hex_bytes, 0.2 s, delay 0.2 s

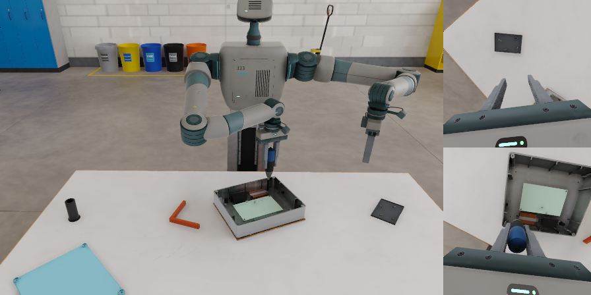R 205 730 1255, 0 100 -1, -92 -1 -38, 37. L 574 637 1158, 0 100 0, -43 0 -90, 60. Base. Camera 896, 0 46 89, 100 1 0

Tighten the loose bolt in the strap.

7ED8067A4800800800FFF80080080080080080087B800800800
